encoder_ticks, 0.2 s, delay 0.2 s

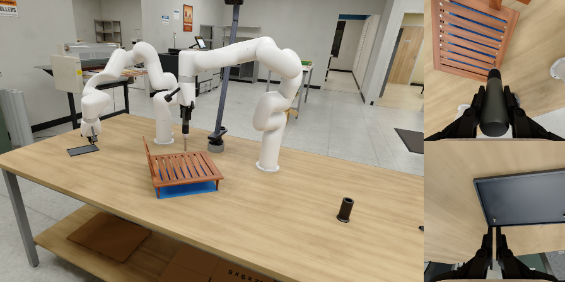R joints 75 -23 -114 138 -64 49 -48, 338 -637 47, -20 -31 -93, 84 -54 0, 5. L joints -53 18 119 115 -17 74 42, 295 -42 291, 2 0 -100, -50 -87 0, 32. Camera 1315 540 646, -85 -37 -38, -42 91 5
2896,1781,751,3624,1319,2607,1497,5,1440,2254,3407,3355,1852,2894,2525,32

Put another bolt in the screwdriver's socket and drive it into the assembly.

2903,1775,743,3624,1308,2606,1505,8,1442,2251,3404,3354,1853,2891,2524,0
